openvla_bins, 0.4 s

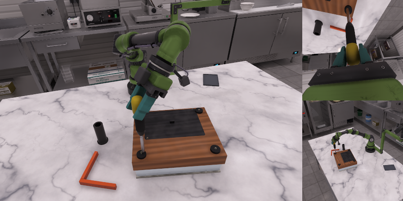R -42 27 487, -48 84 26, 46 50 -74, 39. Camera 592, -5 -81 -58

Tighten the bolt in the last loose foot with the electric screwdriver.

129 125 127 128 128 128 78
